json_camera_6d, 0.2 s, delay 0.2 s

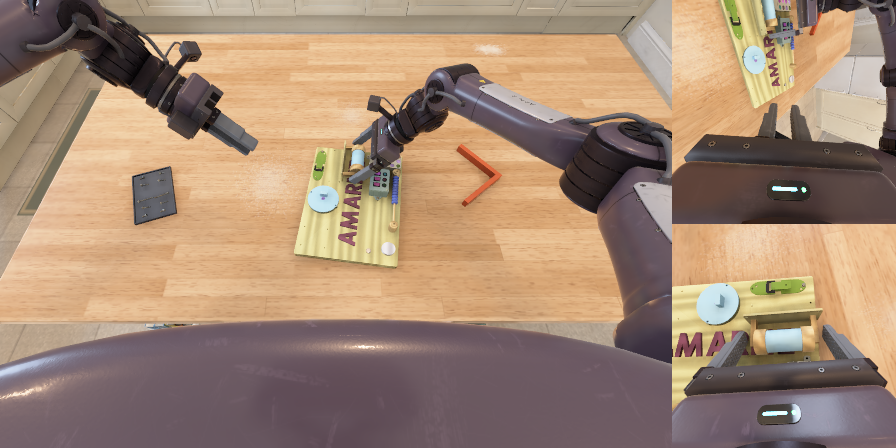R 52 -160 753, -63 32 71, 10 -87 48, 110. L -156 -138 525, 73 47 50, 60 -9 -79, 18. Base. Head 0 62. Camera 631, 0 -46 -89
{"right": {"position": [0.052, -0.160, 0.753], "rotation": [-0.770, -0.372, -0.519, 0.095, -0.871, 0.483], "gripper": 0.110}, "left": {"position": [-0.156, -0.138, 0.525], "rotation": [0.331, -0.878, 0.347, 0.602, -0.087, -0.794], "gripper": 0.018}, "base": [0.000, 0.000, 0.000], "head": [-0.001, 1.082]}

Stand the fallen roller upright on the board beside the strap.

{"right": {"position": [0.048, -0.158, 0.756], "rotation": [-0.771, -0.371, -0.518, 0.096, -0.871, 0.482], "gripper": 0.110}, "left": {"position": [-0.156, -0.138, 0.525], "rotation": [0.331, -0.878, 0.347, 0.602, -0.086, -0.793], "gripper": 0.018}, "base": [0.000, 0.000, 0.000], "head": [0.000, 1.080]}
